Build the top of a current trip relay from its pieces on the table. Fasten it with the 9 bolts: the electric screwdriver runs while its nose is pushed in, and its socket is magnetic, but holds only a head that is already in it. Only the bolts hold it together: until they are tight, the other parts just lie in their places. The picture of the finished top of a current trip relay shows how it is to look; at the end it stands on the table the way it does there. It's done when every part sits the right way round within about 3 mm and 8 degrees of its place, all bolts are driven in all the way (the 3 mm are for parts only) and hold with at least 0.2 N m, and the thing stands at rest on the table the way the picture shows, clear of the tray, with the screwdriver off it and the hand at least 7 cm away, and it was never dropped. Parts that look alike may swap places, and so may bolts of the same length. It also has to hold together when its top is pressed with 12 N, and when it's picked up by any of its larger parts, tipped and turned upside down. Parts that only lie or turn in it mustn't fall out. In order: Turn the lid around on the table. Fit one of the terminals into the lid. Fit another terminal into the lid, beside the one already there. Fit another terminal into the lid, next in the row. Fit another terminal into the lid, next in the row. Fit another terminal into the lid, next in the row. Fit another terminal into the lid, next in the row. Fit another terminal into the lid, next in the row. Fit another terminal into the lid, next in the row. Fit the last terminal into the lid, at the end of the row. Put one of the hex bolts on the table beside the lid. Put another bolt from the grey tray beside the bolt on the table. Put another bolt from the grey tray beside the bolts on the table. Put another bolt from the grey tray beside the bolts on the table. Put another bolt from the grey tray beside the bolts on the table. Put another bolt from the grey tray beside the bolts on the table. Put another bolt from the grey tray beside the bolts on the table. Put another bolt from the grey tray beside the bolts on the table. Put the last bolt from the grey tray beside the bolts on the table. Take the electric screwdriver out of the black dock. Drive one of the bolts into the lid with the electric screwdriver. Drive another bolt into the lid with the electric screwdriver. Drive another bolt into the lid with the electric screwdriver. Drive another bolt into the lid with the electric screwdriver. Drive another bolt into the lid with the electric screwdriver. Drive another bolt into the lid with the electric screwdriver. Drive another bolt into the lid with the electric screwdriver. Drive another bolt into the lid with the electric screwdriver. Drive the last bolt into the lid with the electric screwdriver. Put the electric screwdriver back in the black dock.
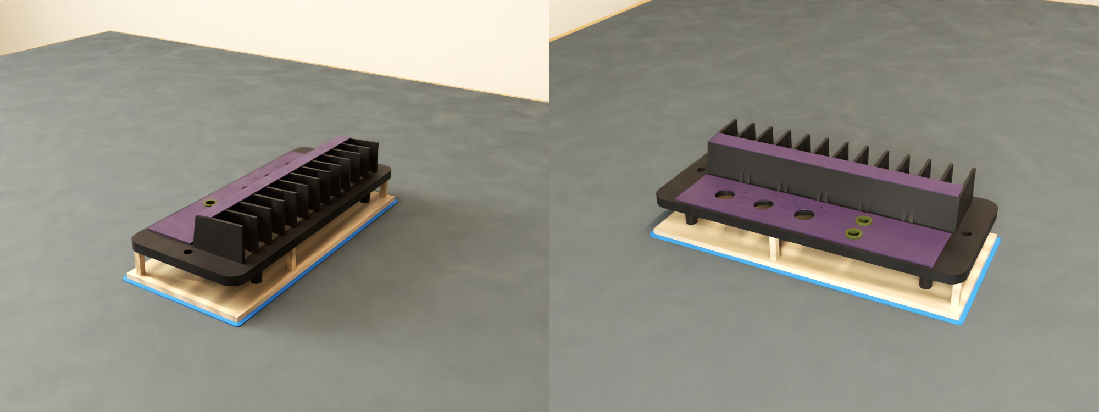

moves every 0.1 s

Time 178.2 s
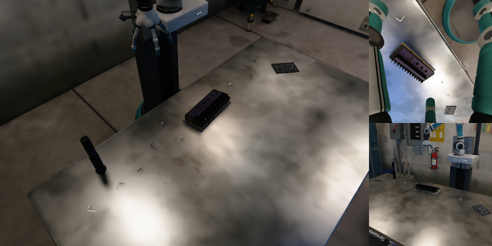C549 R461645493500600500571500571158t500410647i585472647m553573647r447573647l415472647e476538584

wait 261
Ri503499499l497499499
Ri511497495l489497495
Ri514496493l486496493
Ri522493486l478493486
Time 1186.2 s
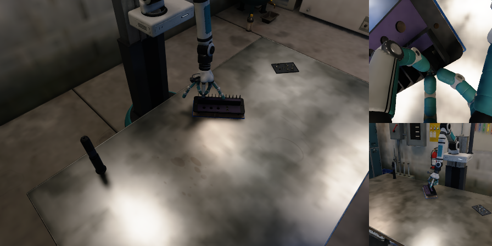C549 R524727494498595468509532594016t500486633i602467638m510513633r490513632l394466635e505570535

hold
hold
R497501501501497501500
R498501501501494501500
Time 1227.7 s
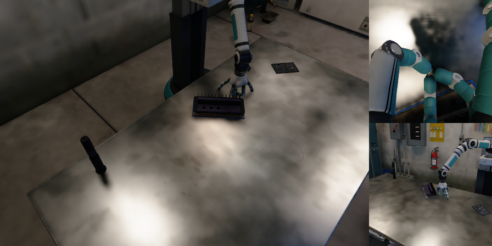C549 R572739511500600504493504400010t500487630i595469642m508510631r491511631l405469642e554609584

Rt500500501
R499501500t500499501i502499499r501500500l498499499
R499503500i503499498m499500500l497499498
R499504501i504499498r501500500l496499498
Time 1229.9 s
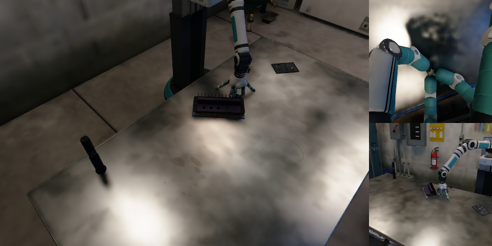C549 R572741511500600504493504400015t500484632i607465634m509512632r491513632l392465634e554612584

Ri503499498
hold
hold
Ri504498496
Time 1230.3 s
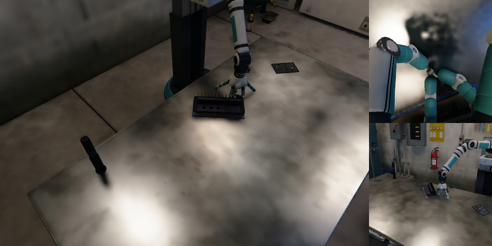C549 R571741511500600504493504400021t500481632i609465633m511515633r489515633l387464629e554612584

hold
Ri503499497
hold
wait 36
R500497501
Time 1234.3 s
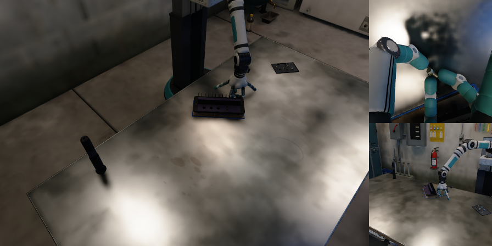C549 R571741511500600504493504400021t500481632i613463629m511515633r489515633l387464629e554612584

R500495501
R500492501
R500488501
R500483502
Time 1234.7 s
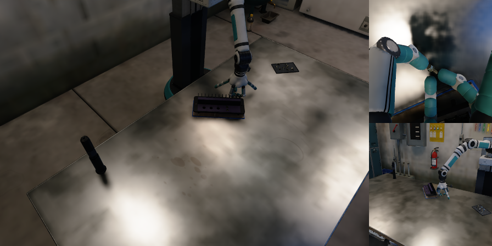C549 R571739511500600504493504400021t500481632i613463629m511515633r489515633l387464629e554609584

R500482504
R500485504
R500490504
hold
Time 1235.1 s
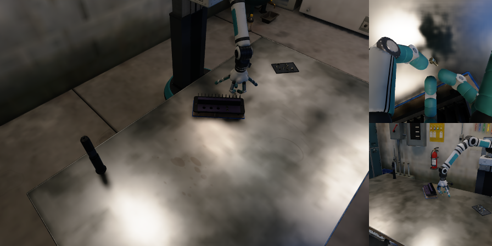C549 R572733512500600503493503400021t500481632i613463629m511515633r489515633l387464629e554604586

hold
hold
hold
hold
B500507500
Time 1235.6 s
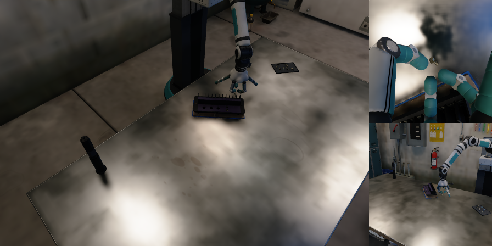C549 R572733512500600504493504400021t500481632i613463629m511515633r489515633l387464629e554604586

B501520500
B501536499
B501548499
B501554499
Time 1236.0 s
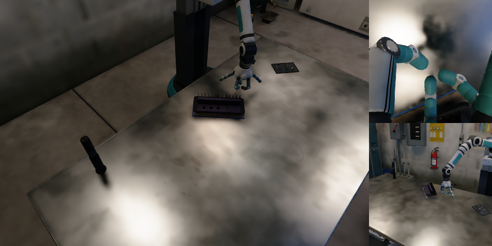C549 R581733522500600504493504400021t500481632i613463629m511515633r489515633l387464629e563603595

B501552499
B501544499
B501530499
B501514499
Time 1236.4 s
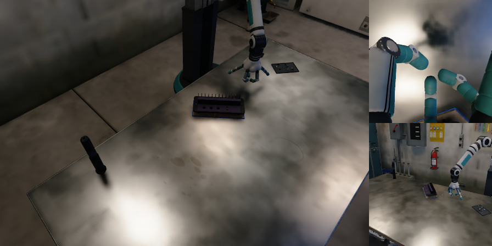C549 R594732535500600503492503400021t500481632i613463629m511515633r489515633l387464629e576604608

hold
hold
hold
hold
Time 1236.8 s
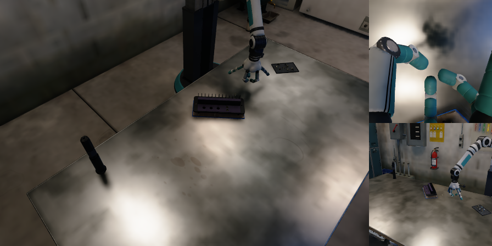C549 R593733535500600504492504400021t500481632i613463629m511515633r489515633l387464629e576604609

hold
hold
hold
hold
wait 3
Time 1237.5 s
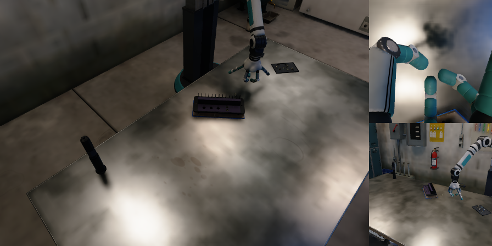C549 R594733535500600504492504400021t500481632i613463629m511515633r489515633l387464629e576604609

R502499502500502500500
R506499505500506500500
R513499511500513501500t500498500m501501500r499501500
R522499518499522501500
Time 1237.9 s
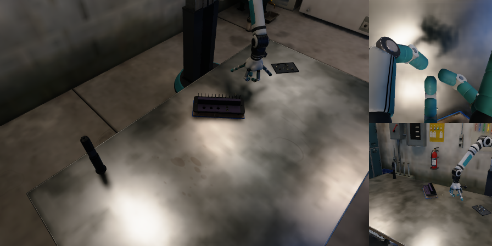C549 R597733538500600504478504402022t500481632i613463629m511516633r489516633l387464629e578603609

R530500524499529501500
R536501528499534501500
R539501530500538501500t500498500m501502500r498502500
R540501531500539501500
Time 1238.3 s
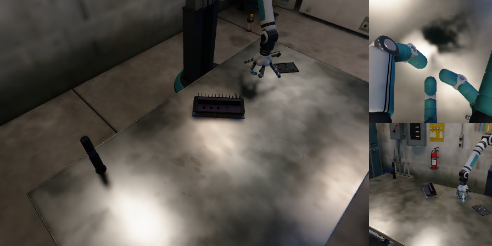C549 R613734550500600503433502426026t500479632i613463629m512517633r488517633l387463629e586597614

R540501531499539501500
R539501530499539501500r500501500
R539501529500539500500t500497500m502503500r499503500
R538500529499539500500
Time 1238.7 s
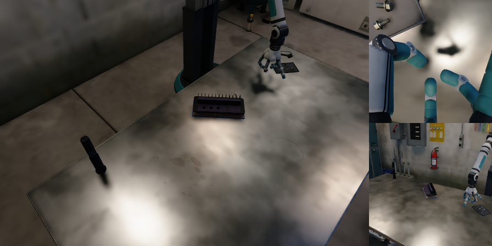C549 R629735563499600502403500474030t500476632i613463629m514519633r487519633l387463629e596595619

R538499531499539500500
R538498531499539500500r499501500
R537498529500537500500
R534499526500533500500
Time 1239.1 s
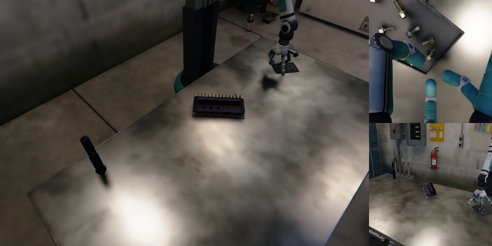C549 R645734576499600501404499529034t500475632i613463629m515520633r486520633l387463629e606592626

R527501522500527499500
R518501516500519499500
R509500509500512500500
R503499504
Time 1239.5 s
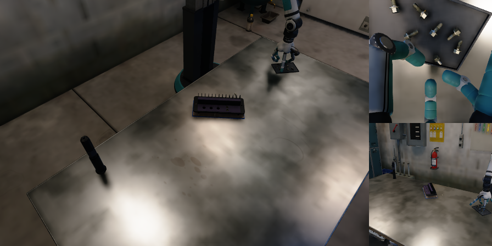C549 R652735581499600500415499552034t500475632i613463629m515520633r486520633l387463629e611593630

hold
hold
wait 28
R499500501
R497500503500502499500
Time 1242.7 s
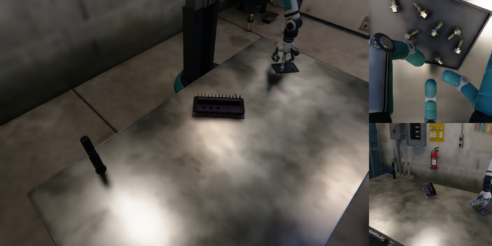C549 R652735582499600500414499552034t500475632i613463629m515520633r486520633l387463629e611593630

R494501507500504499500
R490502510500505500500
R489503512500506500500
R492505509
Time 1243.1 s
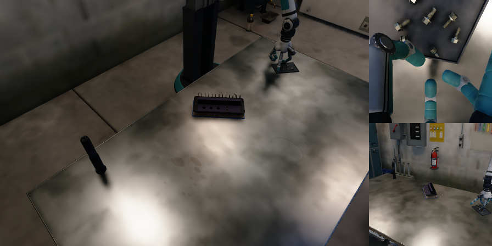C549 R650736585500600501418499557034t500475632i613463629m515520633r486520633l387463629e610591631

R495507505500502500500
R497508502500501500500
R498507500
R497504499
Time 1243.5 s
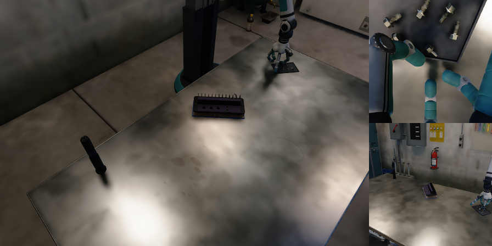C549 R648739587500600500419500559034t500475632i613463629m515520633r486520633l387463629e611592630

R497501498
R497500497
R496500496
R496499496
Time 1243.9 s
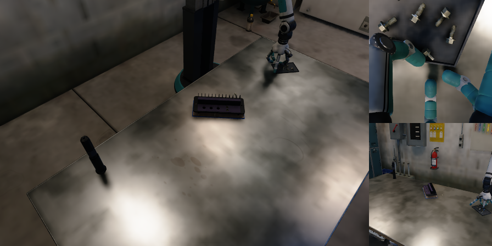C549 R647740585500600500420500559034t500475632i613463629m515520633r486520633l387463629e610593629

R496498497
R497499497
R497499497
R497499498
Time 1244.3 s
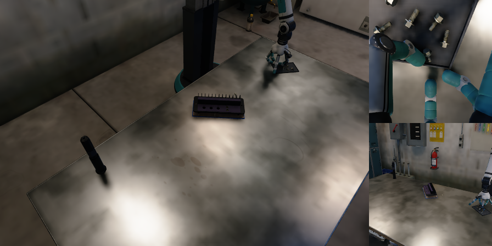C549 R646740584500600500419500559034t500475632i613463629m515520633r486520633l387463629e609593628

R498497499
R499493500
R500490501
R500490502
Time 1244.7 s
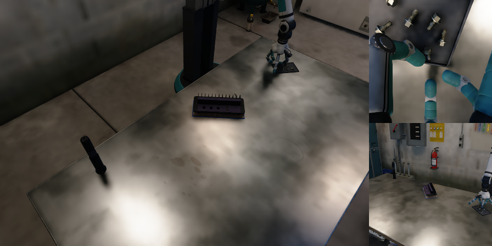C549 R646738583500600500419500559034t500475632i613463629m515520633r486520633l387463629e609591629

R499493502
hold
hold
R500499500
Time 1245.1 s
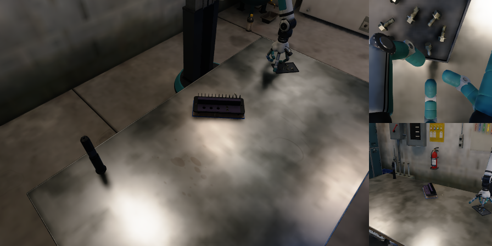C549 R646736584500600500419500559034t500475632i613463629m515520633r486520633l387463629e608590629

hold
hold
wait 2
R499499500500496500500
R499499499500491500500
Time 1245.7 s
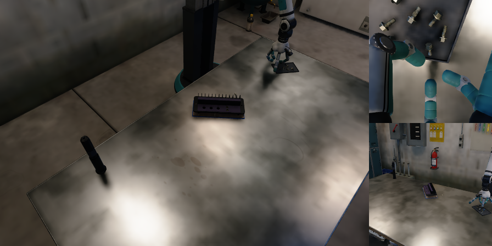C549 R646736584500600500418500558034t500475632i613463629m515520633r486520633l387463629e608590629

R499499499500481500500
R499499499500472500500
R500499499500465500500
R500499498500460500500
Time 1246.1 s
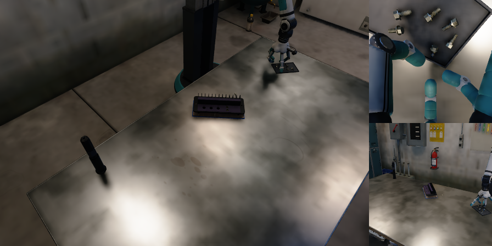C549 R646736583500600500403500523034t500475632i613463629m515520633r486520633l387463629e608590629

R500499498500458499500
R500499498500458499500
R500499498500458500500
R500499499500457500500
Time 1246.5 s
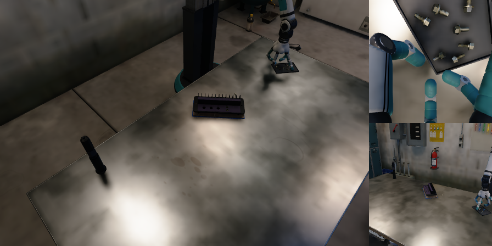C549 R646736582500600500407500462034t500475632i613463629m515520633r486520633l387463629e608591629

R501499499500457500500
R501499498500458500500
R501499498500458500500
R500498499500458499500
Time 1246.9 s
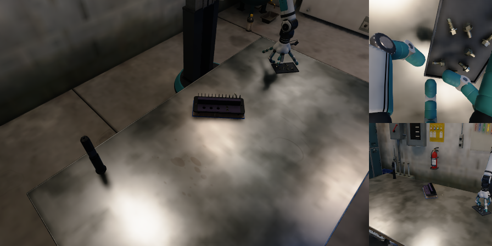C549 R647736582499600500441500419034t500475632i613463629m515520633r486520633l387463629e609592629

R500498499500457499500
R500499499500457500500
R500500499500458500500
R500499498500458500500
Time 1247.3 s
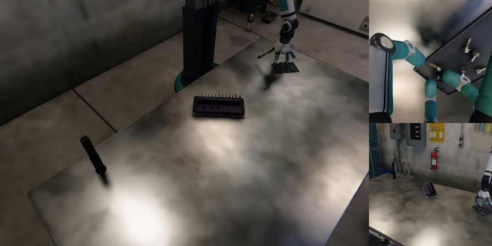C549 R647736581500600501508501400034t500475632i613463629m515520633r486520633l387463629e609592629

R500498498500458500500
R501498499500457500500
R500499499500457500500
R500499499500458500500
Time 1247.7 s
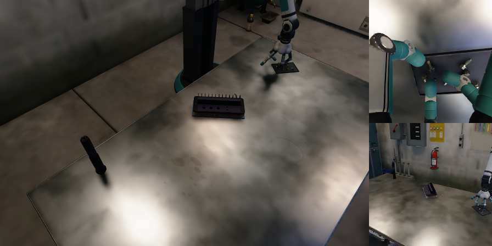C549 R648736580500600500565501424034t500475632i613463629m515520633r486520633l387463629e609592629

R500499499500458500500
R500499499500458500500
R500499499500457500500
R501499499500457499500
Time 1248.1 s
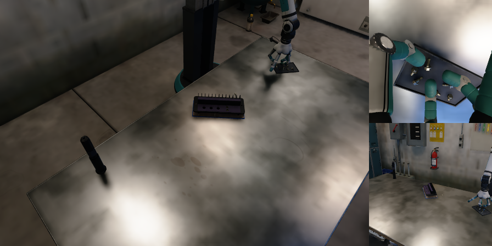C549 R648736580499600500595501469034t500475632i613463629m515520633r486520633l387463629e609593628

R501499499500458499500
R500499499500458500500
R500498499500458500500
R501498499500457500500
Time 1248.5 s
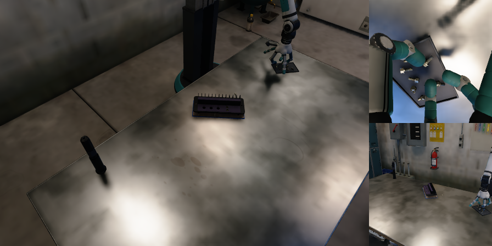C549 R649736579500600500595500531034t500475632i613463629m515520633r486520633l387463629e609593628

R500499499500457500500
R500499499500458500500
R500499499500458500500
R500499499500458500500
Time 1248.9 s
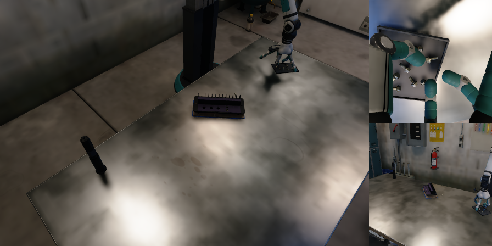C549 R649735578499600500559500581034t500475632i613463629m515520633r486520633l387463629e609593628

R500499499500458499500
R500498499500458499500
R500498499500460500500
R501499499499463500500
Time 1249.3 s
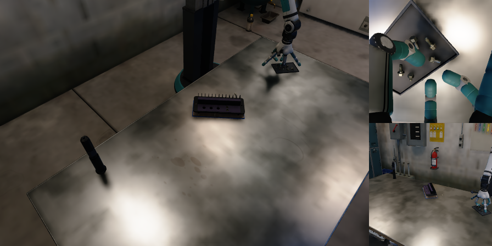C549 R650735578500600500494500600034t500475632i613463629m515520633r486520633l387463629e609594628

R500499499500471500500
R500499499500480500500
R500499499500489500500
hold
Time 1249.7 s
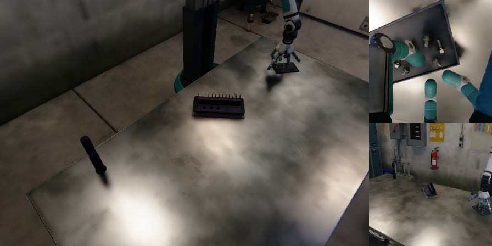C549 R650735577499600500462500593034t500475632i613463629m515520633r486520633l387463629e609594628

hold
hold
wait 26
R498500500t500503501m498497500r502497500
R498502500t500501500m500499500r500499500
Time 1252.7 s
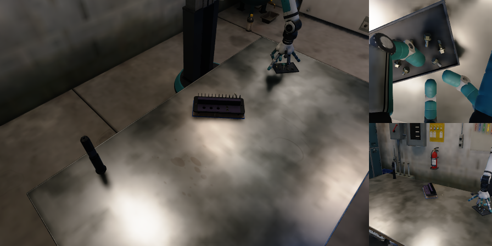C549 R650735577499600500462500592034t500475632i613463629m515520633r486520633l387463629e609594628

R497505500500499499500t500503499i497501503m498498499r502497499l502501502
R496507500500498499500t500504498i494502505m498497498r502497498l506502505
R495509500i494502505
R496510499500499500500i494502505l506502505
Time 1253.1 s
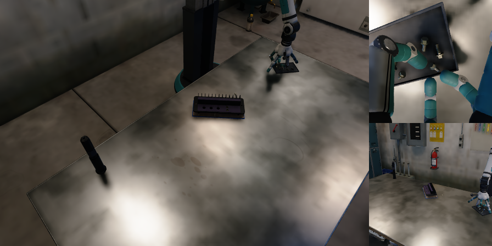C549 R649738577500600500460500592026t500480631i608465633m512517631r488517631l392465633e609596627

R498509499i494502505m499498499r501498499l506502505
R499506500t500501500i494502505l506502505
R499504501i494502504l506502505
R498503501i494502504m499499500r501499500
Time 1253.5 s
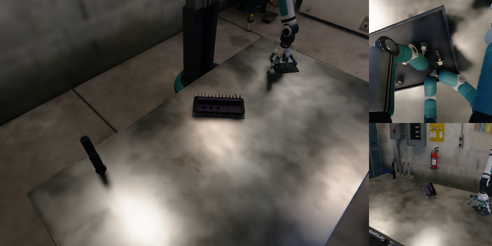C549 R649741577501600500460500592022t500481631i604466637m512516631r489515630l391465633e609598626

Rt500501499m499499500
Rt500501500i494502504r500500501
Rt500501500m499499500r500500501l506501505
Rt500501500i494502504
Rt500501500i493502504m499499500r501499501
Rt500501500l508502506
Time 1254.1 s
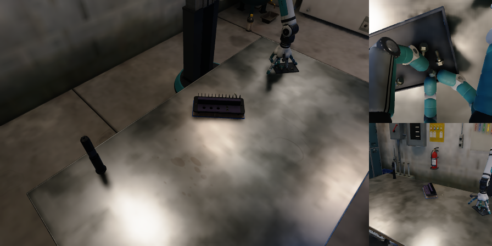C549 R649741577501600500460501591019t500482630i603467637m510514631r490514630l391465633e609598626

Rt500501500l508502507
Rt500501500m499499500
Rt500501500r501499500l507502506
Rt500501500m499499500l508502506
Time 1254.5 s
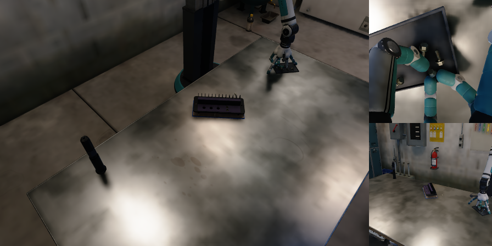C549 R649741576501600500460501591016t500484630i603467637m510513631r491513631l391465633e609598626

Rt500501500l508502506
Rt500501500m499499500
Rt500501500l506501505
Rt500501500m499499500
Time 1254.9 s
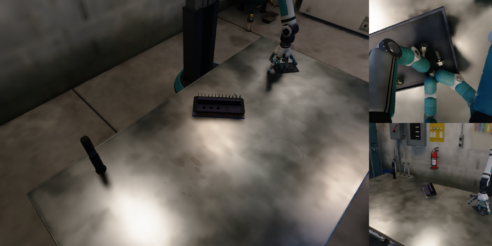C549 R649741576501600500460501591014t500485630i603467637m509513631r491512630l391465633e609598626

hold
Rl508502506
Rr501499500l507502506
Ri495501503
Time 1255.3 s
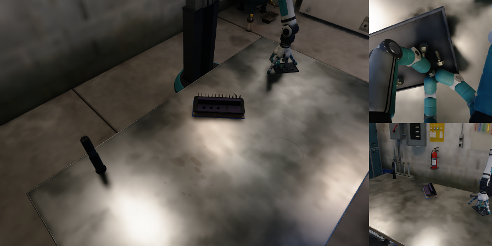C549 R649741576501600500460501591013t500485630i603467637m509512631r491512630l391465633e609598626

Rl506502505
Rt500501500m499499500l507502505
hold
hold
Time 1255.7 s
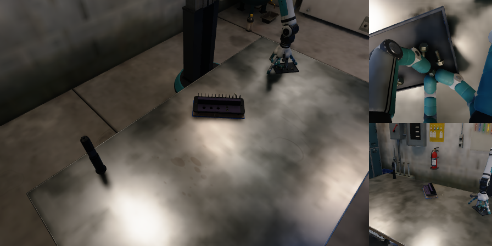C549 R649741577501600500460501592012t500486630i603467637m509512631r491511630l391465632e609598626

Ri495501503l506501505
Rm499499500
hold
Ri496501503l507502506
